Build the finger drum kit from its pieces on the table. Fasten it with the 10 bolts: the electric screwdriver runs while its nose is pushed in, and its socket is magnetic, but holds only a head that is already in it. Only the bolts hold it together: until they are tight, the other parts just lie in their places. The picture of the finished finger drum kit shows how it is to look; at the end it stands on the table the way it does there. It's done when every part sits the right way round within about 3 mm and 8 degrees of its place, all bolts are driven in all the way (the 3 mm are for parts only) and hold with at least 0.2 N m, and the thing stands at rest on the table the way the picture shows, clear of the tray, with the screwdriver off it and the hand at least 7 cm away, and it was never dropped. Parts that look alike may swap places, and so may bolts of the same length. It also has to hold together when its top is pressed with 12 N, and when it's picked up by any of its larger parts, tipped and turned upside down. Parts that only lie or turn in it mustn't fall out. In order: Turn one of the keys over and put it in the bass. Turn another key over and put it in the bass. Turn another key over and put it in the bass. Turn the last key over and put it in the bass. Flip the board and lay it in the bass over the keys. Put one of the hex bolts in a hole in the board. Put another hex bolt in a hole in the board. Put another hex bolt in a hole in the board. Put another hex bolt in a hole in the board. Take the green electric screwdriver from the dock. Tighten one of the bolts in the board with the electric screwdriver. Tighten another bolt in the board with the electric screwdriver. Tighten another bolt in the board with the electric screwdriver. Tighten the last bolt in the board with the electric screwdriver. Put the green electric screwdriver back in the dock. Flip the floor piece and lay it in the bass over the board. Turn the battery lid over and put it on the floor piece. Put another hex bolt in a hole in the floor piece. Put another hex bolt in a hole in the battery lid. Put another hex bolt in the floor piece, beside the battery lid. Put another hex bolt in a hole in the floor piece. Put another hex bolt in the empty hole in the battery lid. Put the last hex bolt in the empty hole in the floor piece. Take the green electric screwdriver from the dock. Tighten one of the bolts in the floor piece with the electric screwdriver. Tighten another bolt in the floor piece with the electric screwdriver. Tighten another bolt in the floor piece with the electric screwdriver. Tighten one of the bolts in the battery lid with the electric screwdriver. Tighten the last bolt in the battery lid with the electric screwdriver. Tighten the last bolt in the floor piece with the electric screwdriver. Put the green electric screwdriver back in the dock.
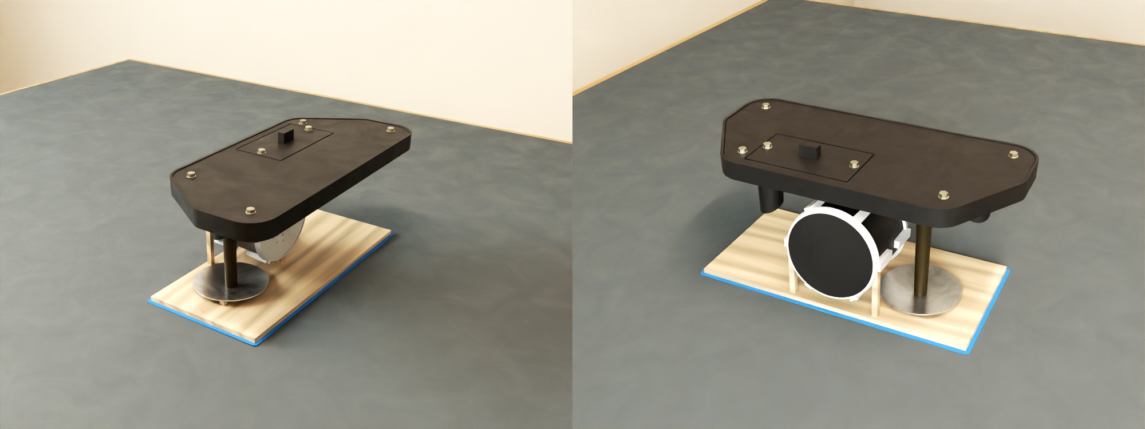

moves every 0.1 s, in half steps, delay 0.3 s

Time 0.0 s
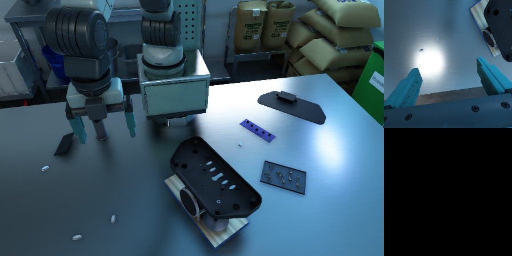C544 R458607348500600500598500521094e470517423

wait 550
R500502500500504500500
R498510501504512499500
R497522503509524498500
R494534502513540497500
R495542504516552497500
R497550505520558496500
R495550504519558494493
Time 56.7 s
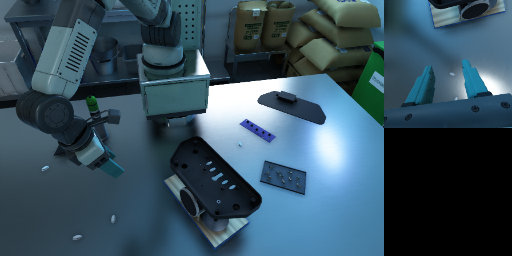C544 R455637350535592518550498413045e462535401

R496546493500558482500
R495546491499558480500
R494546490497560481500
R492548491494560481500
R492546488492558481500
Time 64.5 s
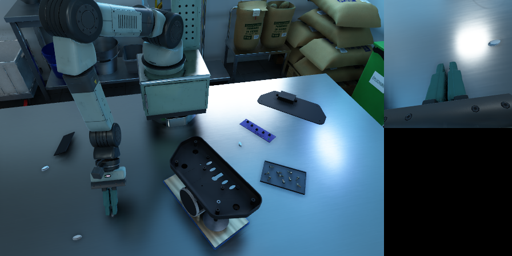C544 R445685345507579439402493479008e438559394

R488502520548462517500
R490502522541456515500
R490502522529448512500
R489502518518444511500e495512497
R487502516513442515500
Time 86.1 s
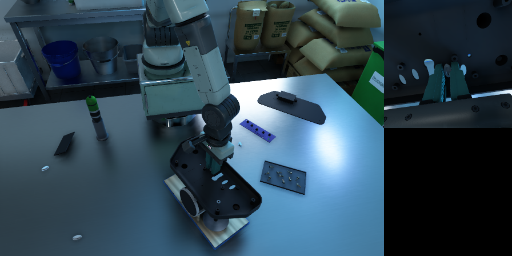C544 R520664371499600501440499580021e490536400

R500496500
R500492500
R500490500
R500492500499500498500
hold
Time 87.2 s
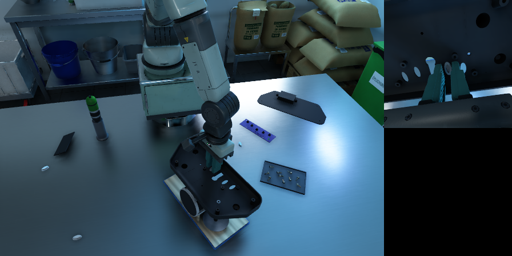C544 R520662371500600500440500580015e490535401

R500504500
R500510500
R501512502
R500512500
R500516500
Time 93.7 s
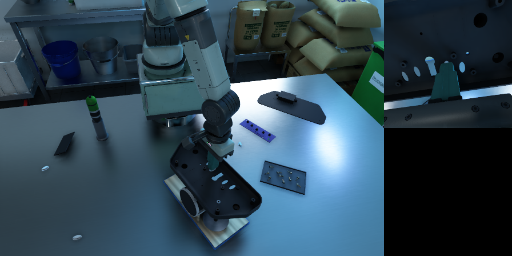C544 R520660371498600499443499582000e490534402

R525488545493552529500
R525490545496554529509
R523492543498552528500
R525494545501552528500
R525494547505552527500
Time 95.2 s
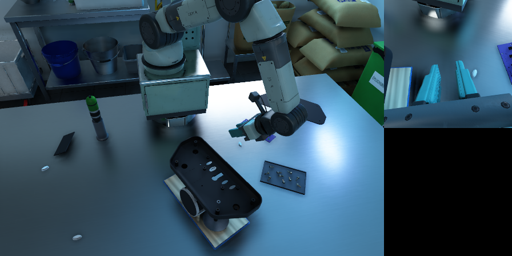C544 R542661409455570556576497564025e532551409

R532566538519542510500
R523550527514532507500
R516534518510522505500
R508516509
hold
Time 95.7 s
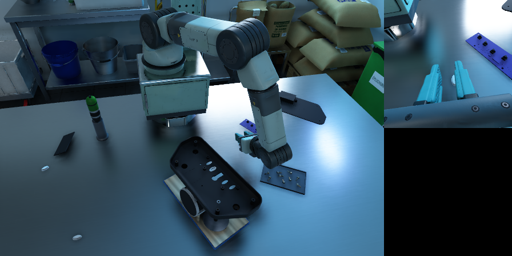C544 R551678420476552582596499529025e534576398

R500500500
hold
hold
hold
hold
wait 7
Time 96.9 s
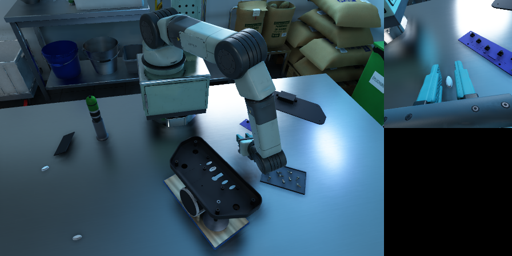C544 R553682423483548586598500519025e533582396

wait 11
R500506500
R497514500
R497520500
R496520498
R494520500
R496516501
hold
R500502500
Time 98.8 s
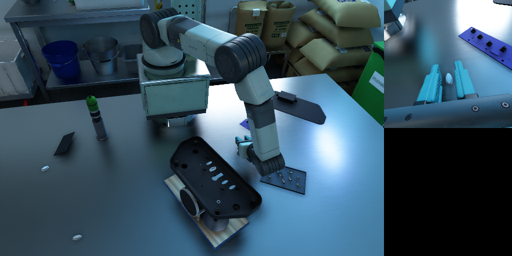C544 R552686423483548586598500519025e533585396

R500500500500500500481
hold
hold
hold
hold
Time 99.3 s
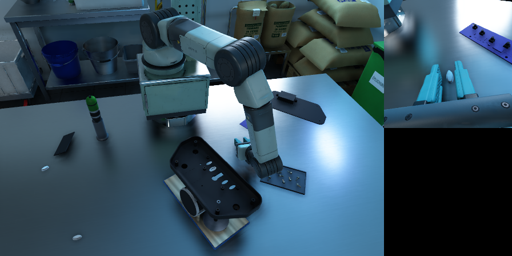C544 R551688423483548586598500519025e533587396

hold
R500500500500500500496
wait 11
R500488500
R499474498499500498500
R500478494483500496500
R504494489461500491500
R504506486447500490500
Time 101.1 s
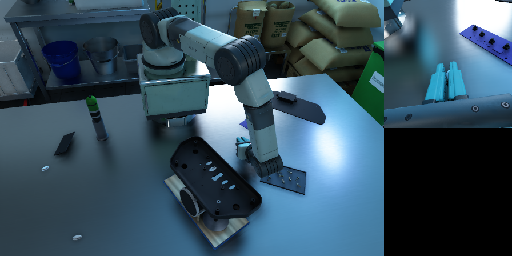C544 R551686423483548586598500519009e533586396

R504508483438500489500
R504508483438500489500
R506508482437498488500
R506508482437498488500
R506506479437500488500
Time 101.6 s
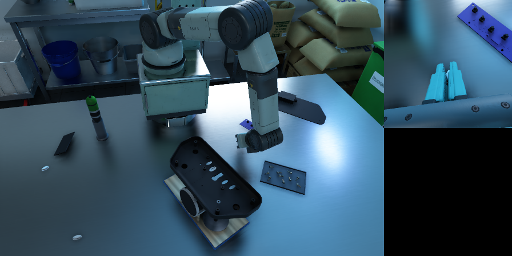C544 R552686420489581558598500519009e534565403

R506504479438500489500
R506504479438500489500
R506502479437500488500
R506498479439500486500
R506498482440500488500e560528599
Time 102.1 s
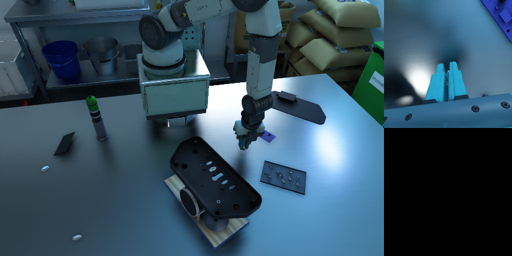C544 R554688415499600504598501520009e541550421

R504498483443500488500
R503504485457500492500
R501516492476500497500
R502518499490500498500
R501508502
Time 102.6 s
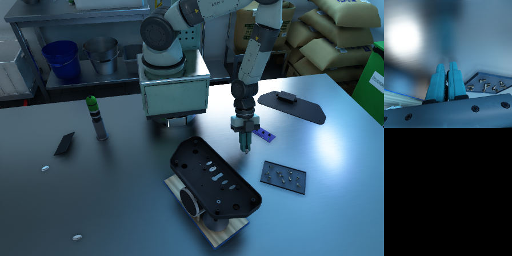C544 R555687410510588453598500520009e555554445

R500502500
hold
hold
hold
R500500500500500500514
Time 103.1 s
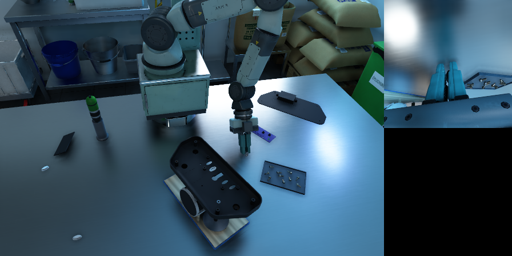C544 R555690409511584447598500520009e560560450

R500500500500500500513
hold
hold
hold
hold
hold
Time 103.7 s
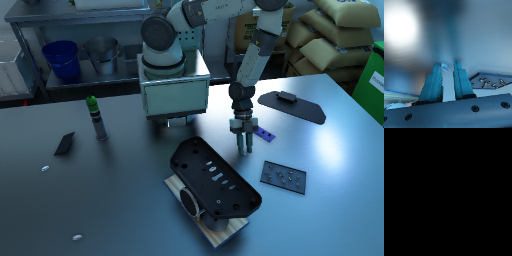C544 R555690409511584447598500520022e560560450

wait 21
R500498500
R500490500
R500484500503500503500
R500488503516494507500
R500494503533490511504
R498498504543486516500
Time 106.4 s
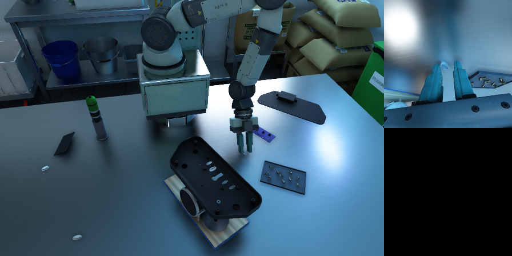C544 R555689409511584447598500520022e559559450

R497498505547484518500
R497496505547484518500
R497494505548482517500
R495494507550482518500
R494492505550484518500
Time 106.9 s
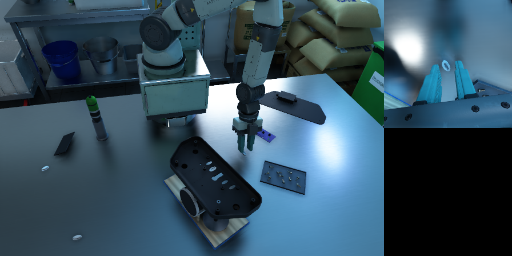C544 R555687410503598479595504532026e550550438

R495492504545486516503
R495492504539488514500
R497494503528490511500
R497498503518494506497
R498498501510496502500
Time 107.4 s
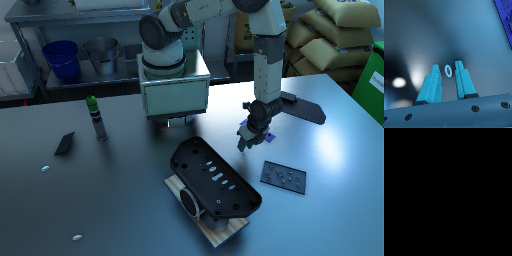C544 R553685412487597521588502547026e542551421

hold
hold
hold
hold
hold
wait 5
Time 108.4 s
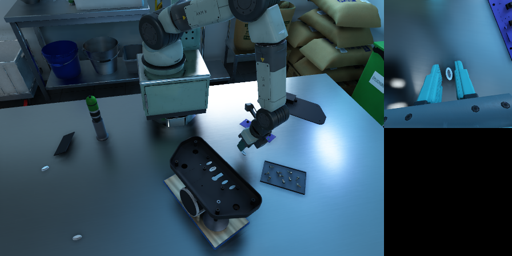C544 R553684412482593531586500551025e540554416

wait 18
R500502500
R498512501500502500500
R498522501
R497524500
R500522500
R500514500
hold
hold
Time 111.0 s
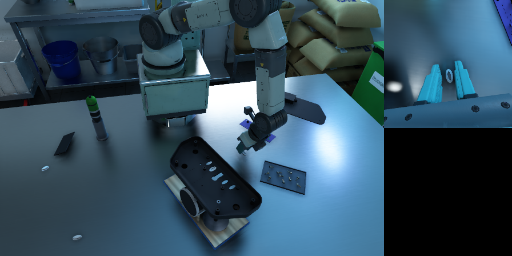C544 R552688412482593531586500550025e541557415

R500500500498502501483
hold
R500500500500500500500
hold
hold
hold
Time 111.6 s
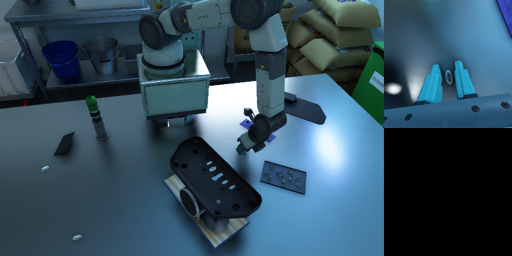C544 R552690412482593531587501550021e542559415

R500500500500500500496
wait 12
R500494500
R500476500
R496454495500494500500
R484432485500480500500
R475416474500468500500
R470410471501460502500
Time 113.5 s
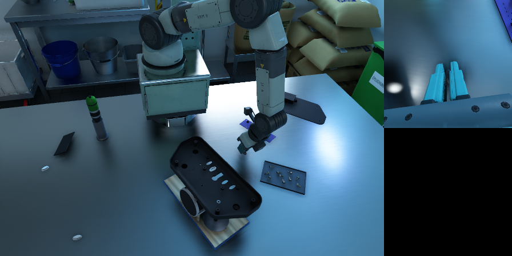C544 R552687412482593531587500550012e541557415

R467410468501454502500
R462410459500450500500
R458422457498448501500
R456438454500442503500
R454456452501440502500
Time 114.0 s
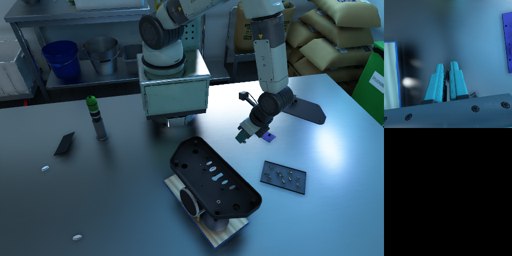C544 R546665406474593524567500574012e533540421

R451478455500440500500
R450494453498440501500
R454502455498440501500
R456504454500440500500
R456506454500442500500
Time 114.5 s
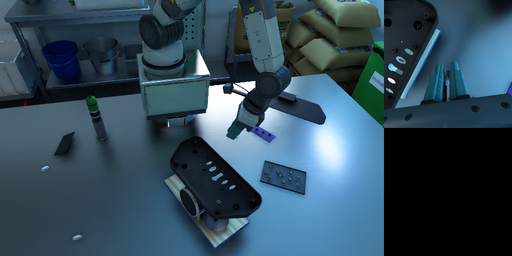C544 R534651393465593508520499598012e523529425

R456506451500440500500
R458508454499444498500
R466510463499454498500
R476512475498468501500
R488514489498484501500
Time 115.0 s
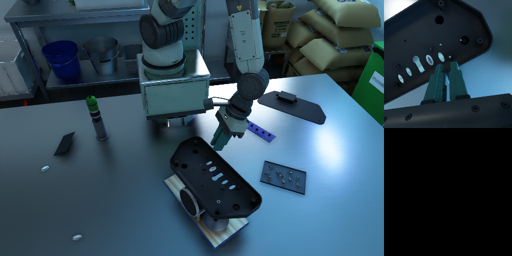C544 R521652380466593488464499593012e517527422

R495508497500494500500
hold
hold
hold
hold
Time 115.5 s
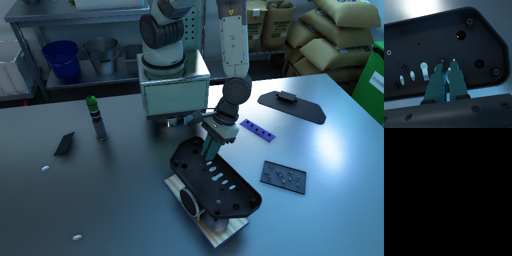C544 R515655375471593479441500581012e515528421

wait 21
R500504500
R500514500499500498500
R497524500
R498530501499500498500
R500530500
R500520500499500498500
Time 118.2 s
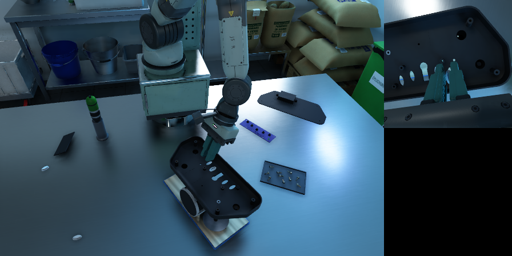C544 R515655375471593479441500581012e516528420

hold
R500502500
R500504500
R500504500
R500504500
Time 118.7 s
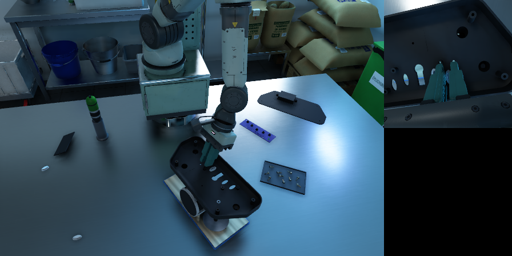C544 R515662375472594478441502581012e520532418

R501504502
R500504500
hold
hold
hold
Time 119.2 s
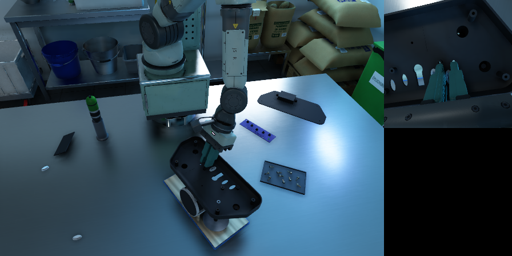C544 R515663375472594478441502581012e521533418

hold
hold
R500500500500500500514
R500500500500500500504
hold
R501496502502500499500
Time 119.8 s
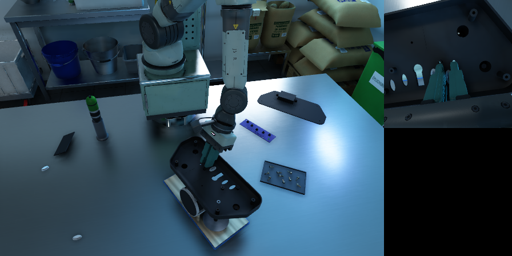C544 R515663375472594478441502581012e521533418

R501492502503500497500
R503492500506500492500
R504496502510500487500
R504498502511500485500
R504500502511500485500
